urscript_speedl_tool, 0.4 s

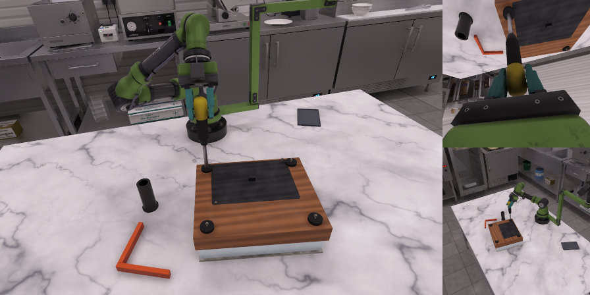R -67 307 576, 3 81 -58, 100 1 6, 39. Camera 592, -3 58 81, 100 5 0

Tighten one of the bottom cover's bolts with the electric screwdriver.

speedl(in_tool([-0.002, 0.000, -0.003, 0.00, 0.00, 0.00]), a=5)
rq_move(177)
